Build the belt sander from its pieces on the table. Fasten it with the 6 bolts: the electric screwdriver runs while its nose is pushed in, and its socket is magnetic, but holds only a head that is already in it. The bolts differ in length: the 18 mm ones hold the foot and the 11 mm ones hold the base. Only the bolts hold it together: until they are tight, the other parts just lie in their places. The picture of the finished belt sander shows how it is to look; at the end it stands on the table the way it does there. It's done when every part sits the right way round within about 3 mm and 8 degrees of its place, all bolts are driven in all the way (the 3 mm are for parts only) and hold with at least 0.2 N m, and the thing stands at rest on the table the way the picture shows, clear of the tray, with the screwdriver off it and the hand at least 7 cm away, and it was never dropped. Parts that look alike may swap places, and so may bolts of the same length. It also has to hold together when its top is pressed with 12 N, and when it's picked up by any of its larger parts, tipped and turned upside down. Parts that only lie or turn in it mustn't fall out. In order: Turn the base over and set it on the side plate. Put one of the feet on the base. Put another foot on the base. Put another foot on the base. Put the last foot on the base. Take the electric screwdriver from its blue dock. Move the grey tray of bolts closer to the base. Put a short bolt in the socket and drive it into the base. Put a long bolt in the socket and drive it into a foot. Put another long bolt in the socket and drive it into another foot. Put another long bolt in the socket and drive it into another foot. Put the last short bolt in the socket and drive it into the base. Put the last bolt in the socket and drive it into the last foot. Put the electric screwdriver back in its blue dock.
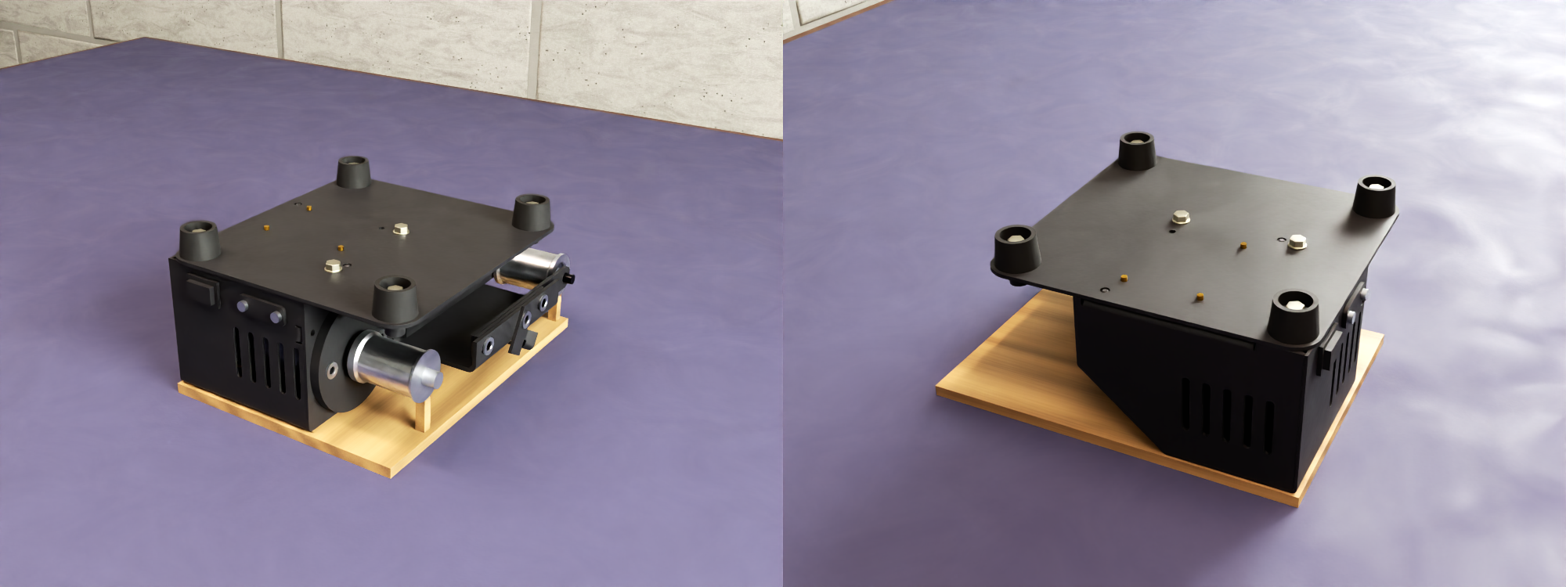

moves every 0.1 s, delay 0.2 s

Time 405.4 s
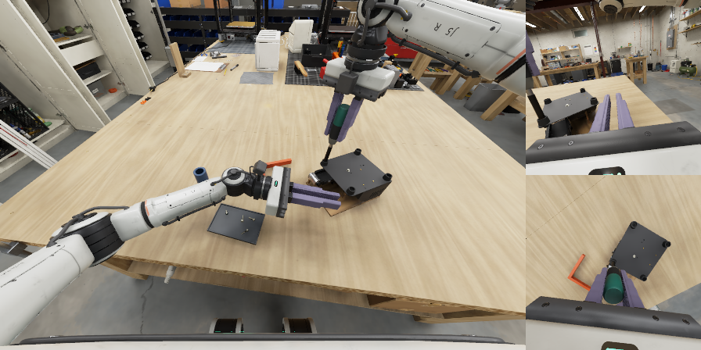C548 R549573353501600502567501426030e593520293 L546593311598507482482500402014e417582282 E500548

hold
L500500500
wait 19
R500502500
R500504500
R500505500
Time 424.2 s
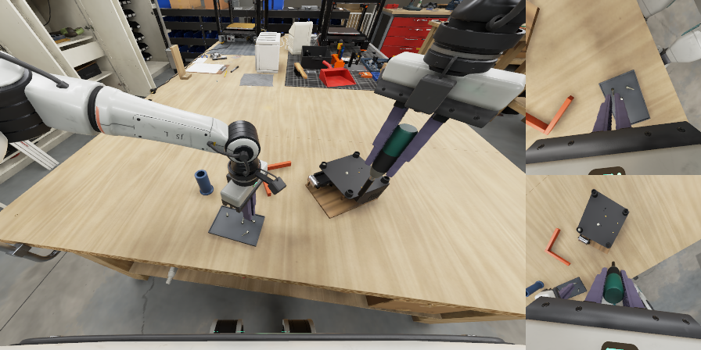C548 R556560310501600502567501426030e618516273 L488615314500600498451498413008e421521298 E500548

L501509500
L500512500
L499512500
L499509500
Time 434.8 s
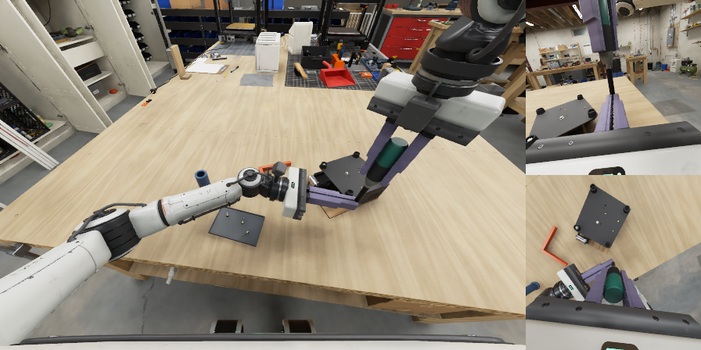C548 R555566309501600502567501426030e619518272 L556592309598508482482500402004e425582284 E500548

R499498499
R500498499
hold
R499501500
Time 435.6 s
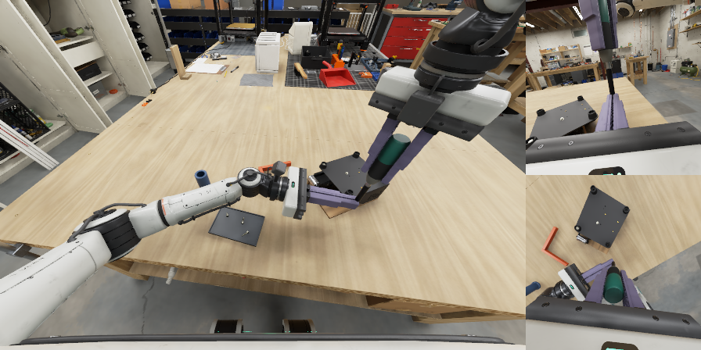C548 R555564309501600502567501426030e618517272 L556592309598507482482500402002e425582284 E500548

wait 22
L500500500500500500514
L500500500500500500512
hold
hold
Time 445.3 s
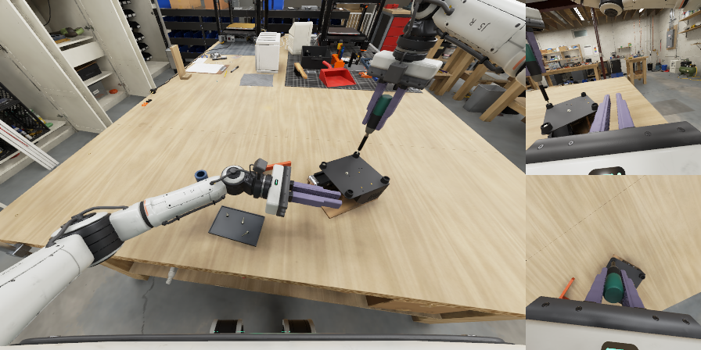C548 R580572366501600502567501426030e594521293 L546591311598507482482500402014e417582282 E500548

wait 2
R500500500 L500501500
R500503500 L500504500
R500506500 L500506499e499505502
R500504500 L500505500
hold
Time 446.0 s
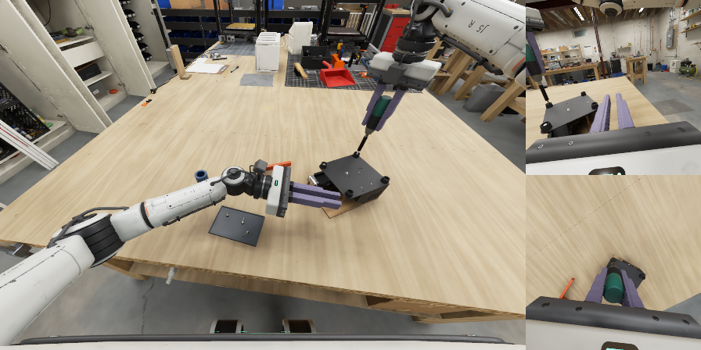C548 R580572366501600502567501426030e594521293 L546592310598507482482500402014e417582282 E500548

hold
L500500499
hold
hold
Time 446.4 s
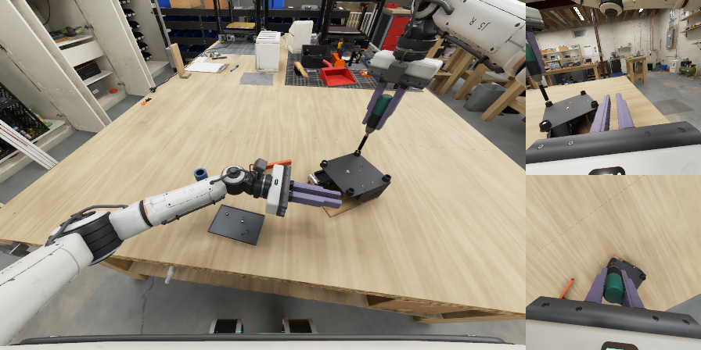C548 R580572366501600502567501426030e594521293 L546591310598507482482500402014e417581282 E500548

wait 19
R500502500 L500502500
R500505500 L500506500e500507500
R500507500 L500507500
L500504500
hold
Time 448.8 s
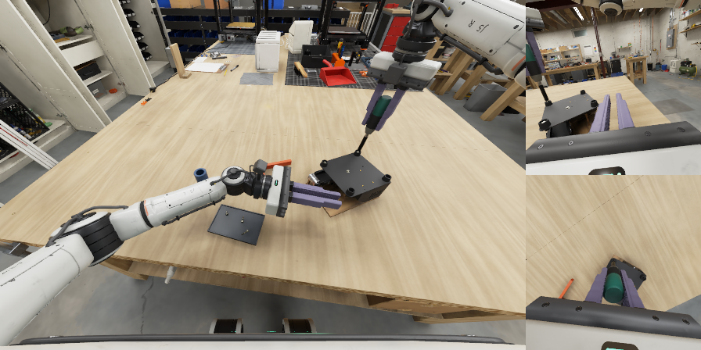C548 R580572366501600502567501426030e594521293 L546592310598507482482500402014e417582282 E500548

hold
hold
hold
hold
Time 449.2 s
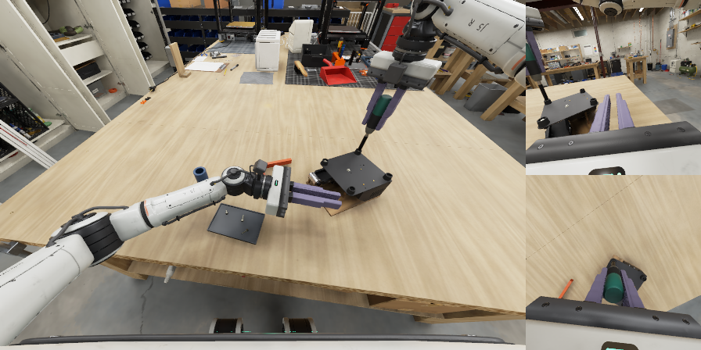C548 R580572366501600502567500426030e594521293 L546592311598507482482500402014e417582282 E500548

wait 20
R500502500
R500504500
hold
R500504500
R500505500
hold
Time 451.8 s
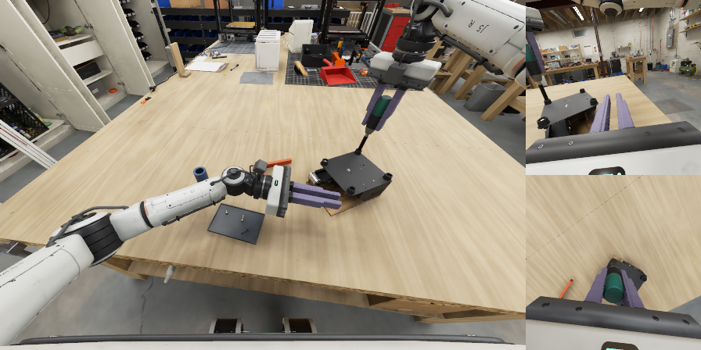C548 R580572366501600502567501426030e595521293 L546592311598507482482500402014e417582282 E500548

R500505500
hold
R500505500
R500506501
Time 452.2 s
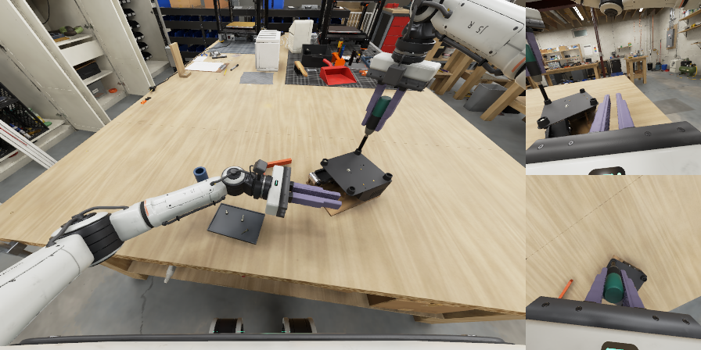C548 R580573366502600502567501426030e595521293 L546592311598507482482500402014e417582282 E500548

hold
hold
R500505500
R500506500
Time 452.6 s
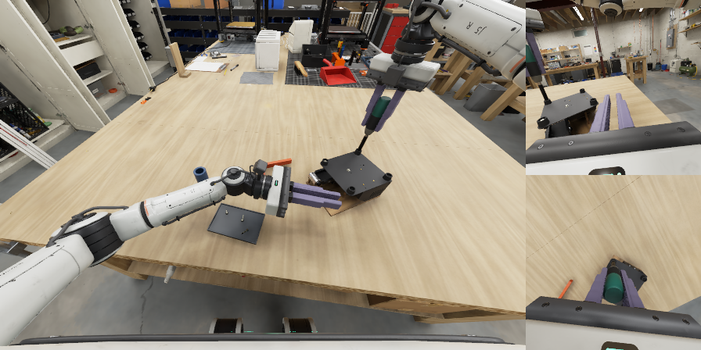C548 R580573366502600502567500426030e594521293 L546592311598507482482500402014e417582282 E500548

hold
hold
hold
hold
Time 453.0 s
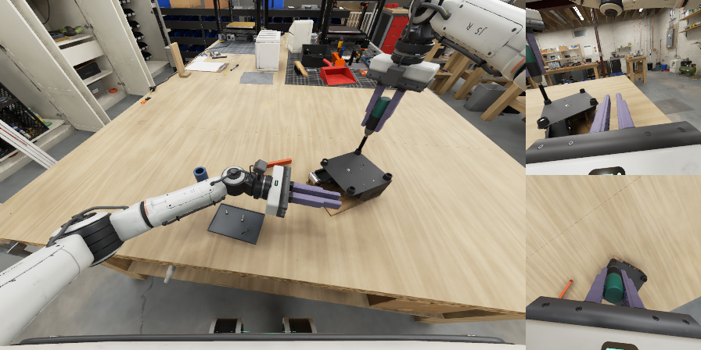C548 R580573366502600502567500426030e595521293 L546592311598507482482500402014e417582282 E500548

R500506500
hold
hold
hold
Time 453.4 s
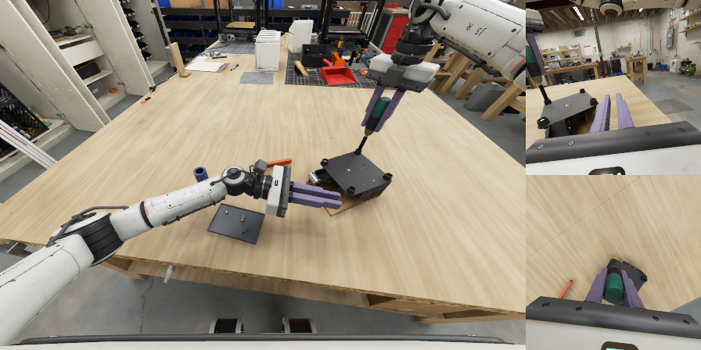C548 R580574366502600502567500426030e595521293 L546592311598507482482500402014e417582282 E500548

R500506501
hold
R500506500
R500506500
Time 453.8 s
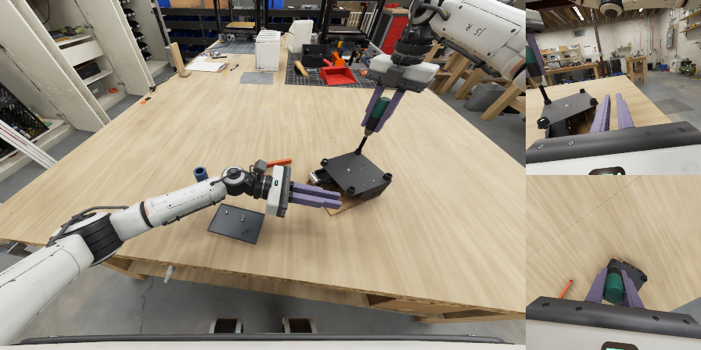C548 R580574366502600502567500426030e595522293 L546592311598507482482500402014e417582282 E500548

hold
hold
R500506500
R500507500
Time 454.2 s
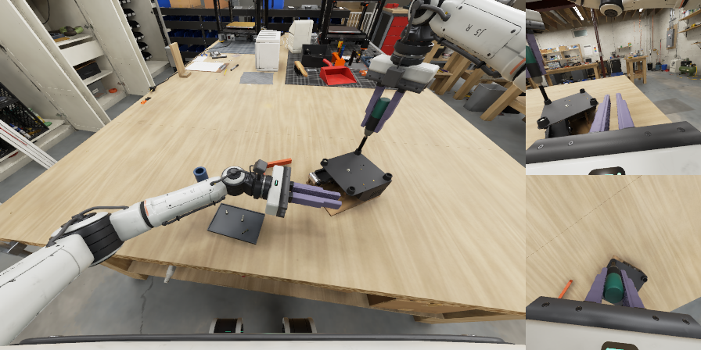C548 R580574366502600502567500426030e595522293 L546592311598507482482500402014e417582282 E500548

hold
hold
hold
hold
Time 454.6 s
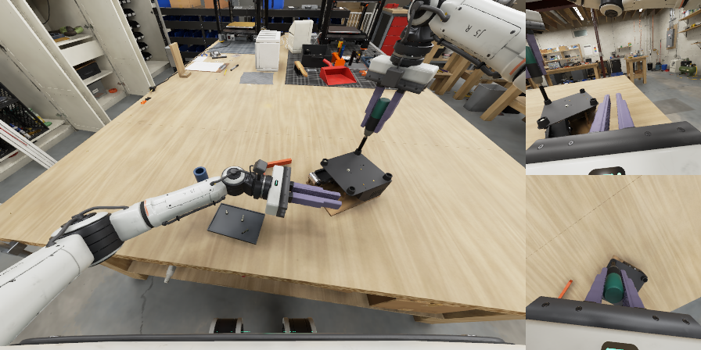C548 R580574366502600502567500426030e595522293 L546592311598507482482500402014e417582282 E500548

hold
hold
R500507501
hold
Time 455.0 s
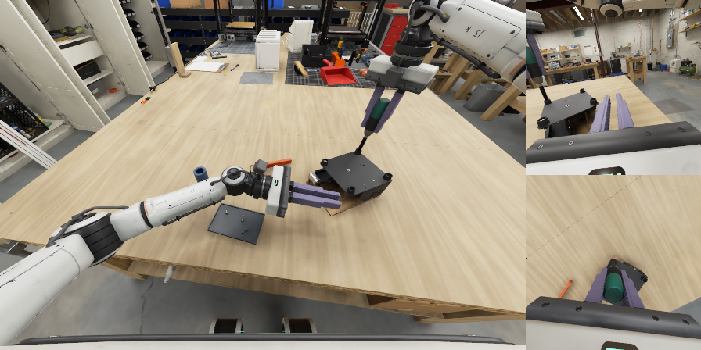C548 R580574366502600502567500426030e595522293 L546592311598507482482500402014e417582282 E500548

R500506500
hold
hold
hold
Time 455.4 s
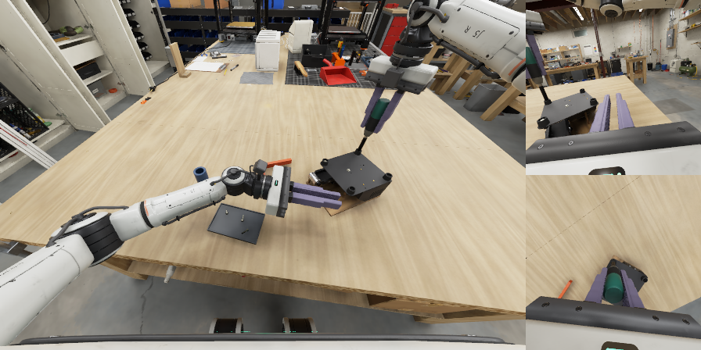C548 R580574366502600502567500426030e595522293 L546592311598507482482500402014e417582282 E500548

R500507500
hold
hold
hold
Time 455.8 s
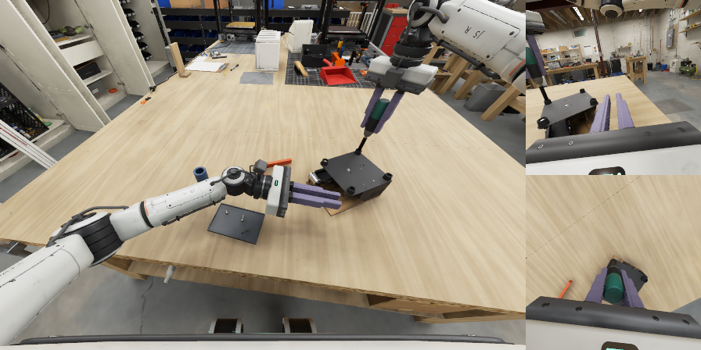C548 R580575366502600502567500426030e595522293 L546592311598507482482500402014e417582282 E500548

hold
hold
hold
R500507500
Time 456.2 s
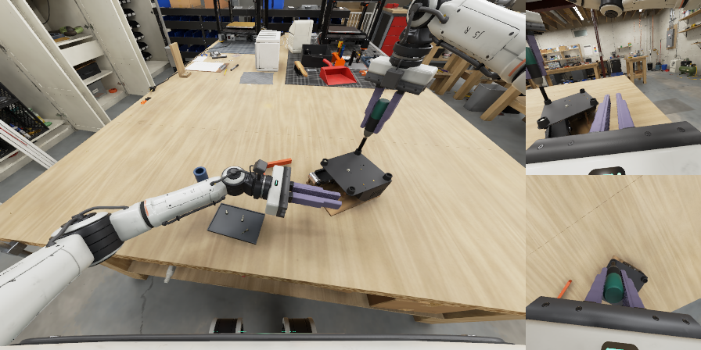C548 R580575366502600502568500426030e595522293 L546592311598507482482500402014e417582282 E500548

hold
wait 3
Re499514502
hold
L500500501
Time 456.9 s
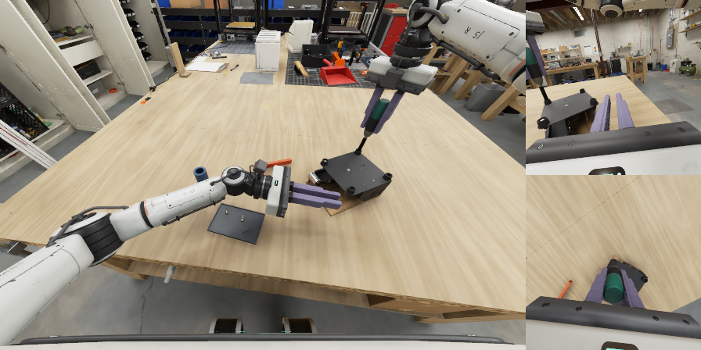C548 R580574366502600502567501426030e595524293 L546592311598507482482501402014e417582283 E500548

hold
R500506500 L500499500
R500501501 L500495501
R500495500e500491500 L500490501e500489500
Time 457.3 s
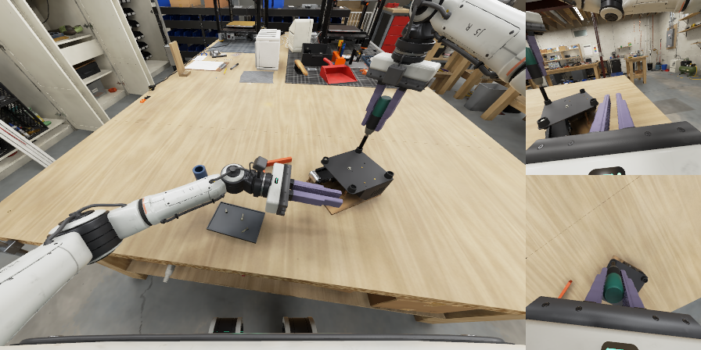C548 R580573366502600502567501426030e595523293 L546590311598507482482501402014e417581283 E500548

R500492500 L500489500
R500494500 L500493500e501491498
L500499500
hold
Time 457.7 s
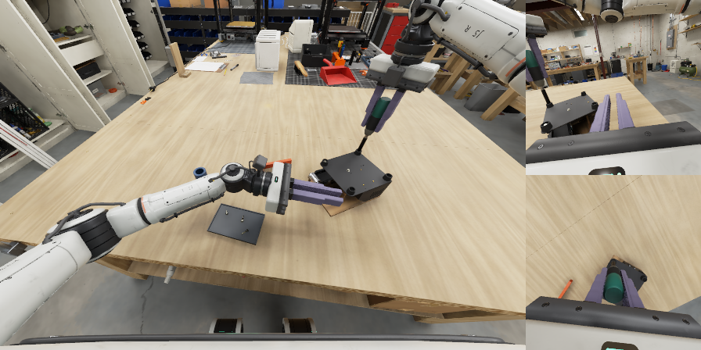C548 R580574366501600502567500426030e595522293 L546589310598507482482500402014e416580283 E500548

hold
hold
hold
hold
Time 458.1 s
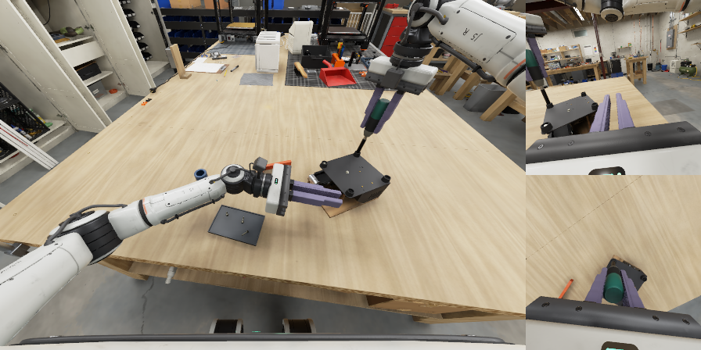C548 R580575366501600502567501426030e595523293 L546590311598507482482500402014e417581282 E500548

hold
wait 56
R500498500 L497501499502502501500
R500493500 L490503499506506505500
R499488499 L482507499511510509500
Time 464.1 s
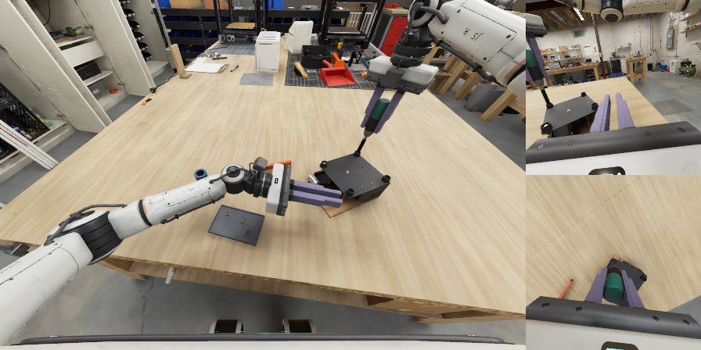C548 R580575366501600502567501426030e595523293 L546590310598507481481501402014e416581283 E500548

R498483497 L474510498516514513500
R496483493 L469513498519517515500
R492488483 L467512499520519516500
R489493473 L466512499520519517500
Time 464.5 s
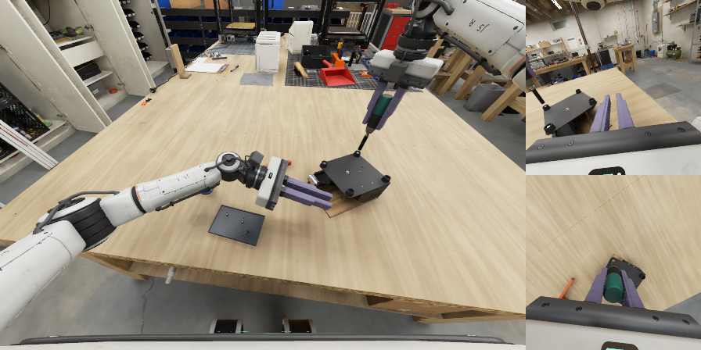C548 R580569365501600502567501426030e595521292 L537593310591527469464515408014e414570289 E500548

R487493468 L466511499520519517500
R485492466e521495484 L466511499520519517500
R485492465 L465511501520519516500
R486493465e517490484 L465510502520519516500
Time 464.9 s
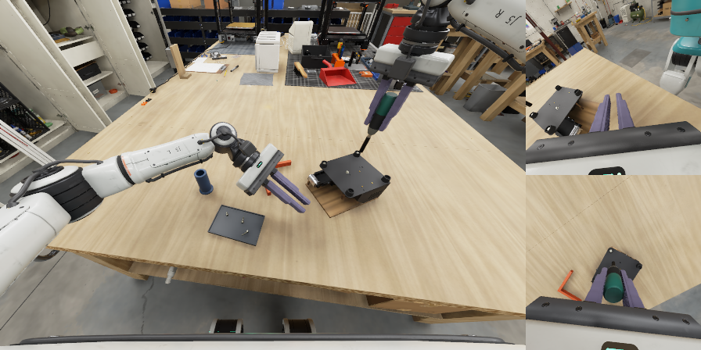C548 R575566353501600503567501426030e605520286 L522598310570558458435528429014e413556294 E500548

R485494466 L464510502520519517500
R485494465 L462510503521520518500
R485493465e510496488 L458512505523521519500
R486492466 L457512507524522519500e497472501
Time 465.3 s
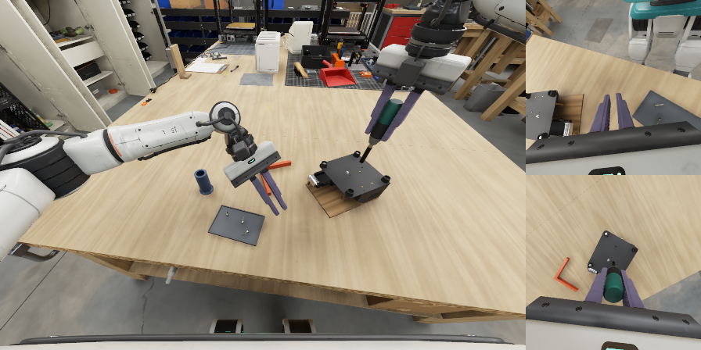C548 R567564336501600503567501426030e612518279 L504604311536587467409524465014e413544297 E500548

R486493465 L460512506522521518500
R485494465 L468511505518517515500
R485494465 L478512504512511510500
R486493468 L487511503507507506500
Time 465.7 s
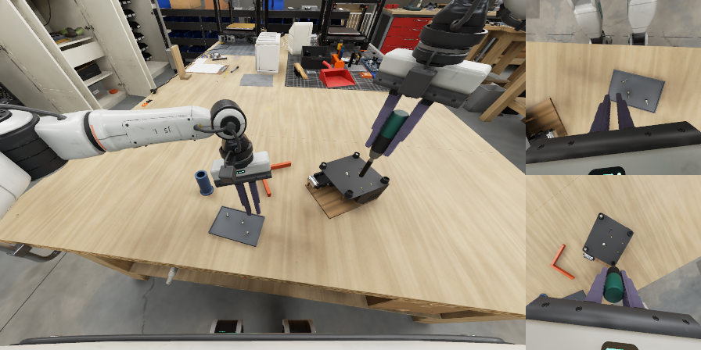C548 R562563323501600503567501426030e617517274 L489610313507599489400507497014e412536297 E500548

R488494475 L494513501503503503500
R492496483 L499513500
R496498492
hold
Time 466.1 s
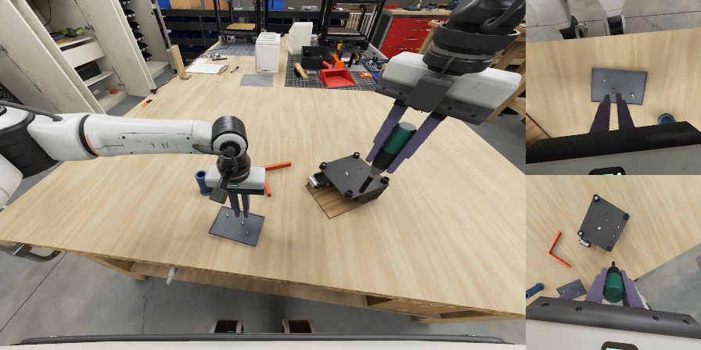C548 R557560311501600503567501426030e618516272 L483615314499600498400499506014e412537297 E500548

L500500499
hold
hold
hold
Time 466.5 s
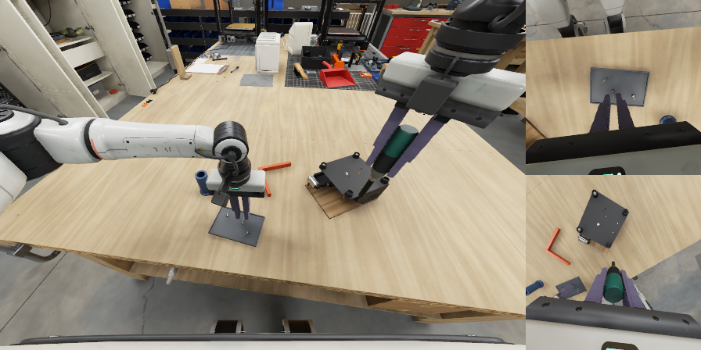C548 R556560310501600502567501426030e618516272 L484616314499600498400499506014e412537297 E500548

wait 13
L500501500
L500504501
L500507502
L500510503
L500511503
L500510502
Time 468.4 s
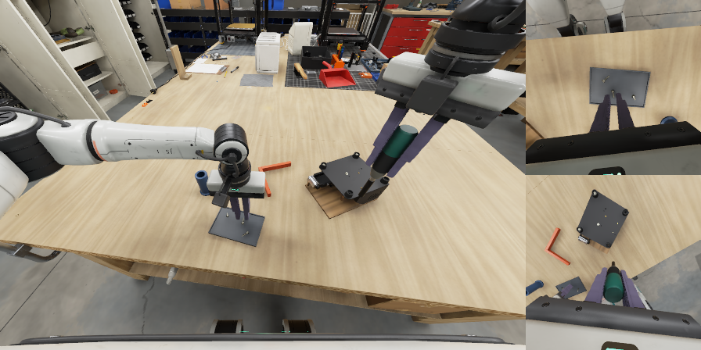C548 R556560310501600502567501426030e618516272 L484618315499600498400499506014e412539297 E500548

L500509500
L500507500
L500504500
L500502500
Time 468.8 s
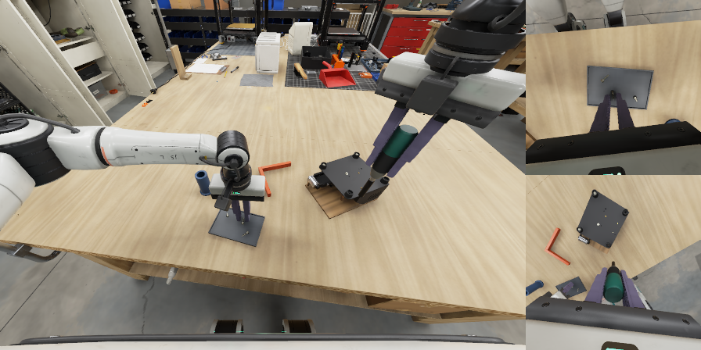C548 R556560310501600502567501426030e618516272 L484623315499600498400499506014e413541297 E500548

hold
L500501500500500500486
hold
hold
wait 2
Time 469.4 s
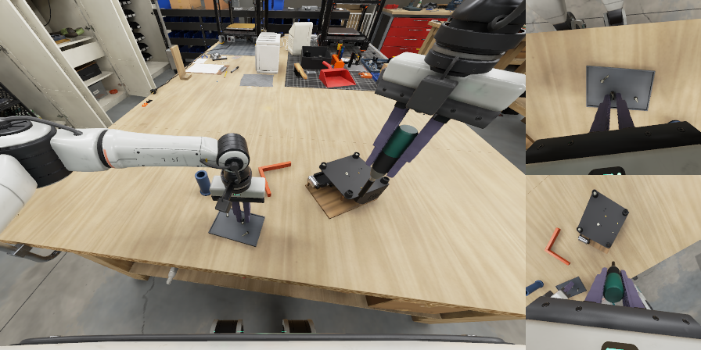C548 R556560310501600502567501426030e618516272 L484623315499600498400499506009e413541297 E500548

hold
hold
hold
hold
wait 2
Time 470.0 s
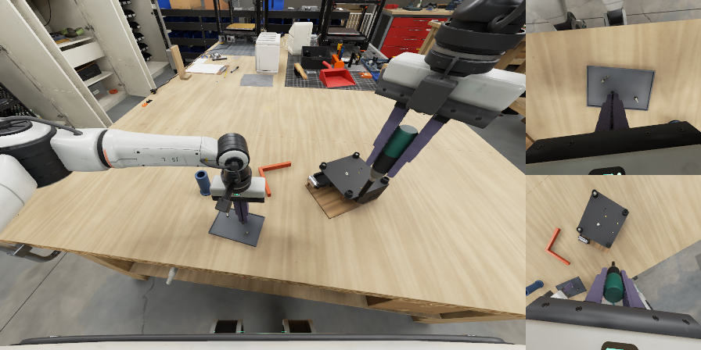C548 R556560310501600502567501426030e618516272 L484623315499600498400499506003e413541297 E500548

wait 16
L499496500
L499487500
L501478500
L503473500499499499500
L508474499495496497500
L516478497491492493500
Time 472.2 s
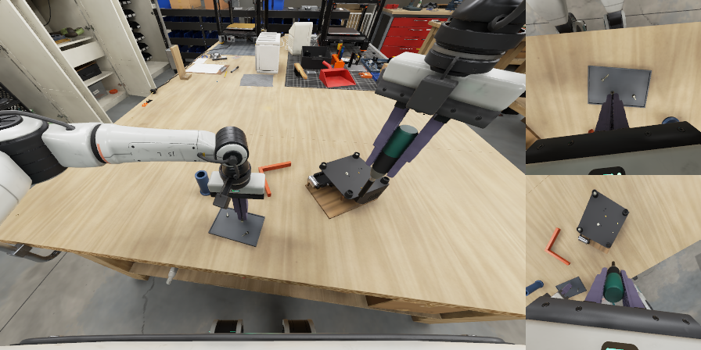C548 R556560310501600502567501426030e618516272 L484616315499600498400499505003e412537297 E500548

L526483495487488489500
L533486493482484486500
L537488493480481484500
L538490493480481484500
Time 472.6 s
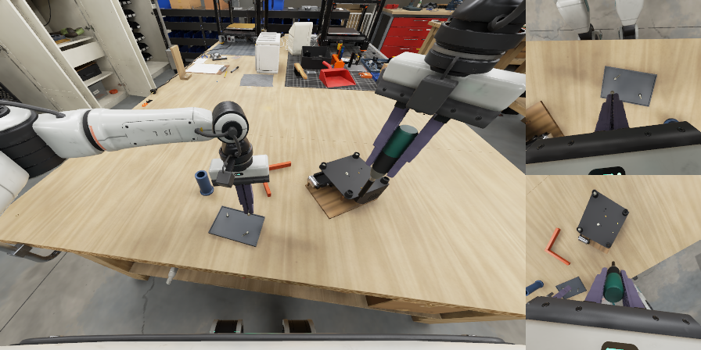C548 R556560310501600502567501426030e618516272 L494607313516597480402513486003e414539297 E500548

L538491494480482484500
L538491496481482484500
L537490497481481484500
L537490497481481484500
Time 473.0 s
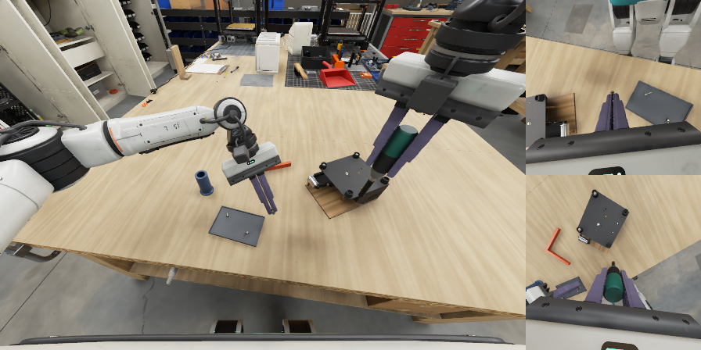C548 R556560310501600502567501426030e618516272 L509603311542582462413525457003e416549297 E500548

L538490498481482484500e500526493
L538489499481482484500
L540487500479480482500
L543486500477478481500
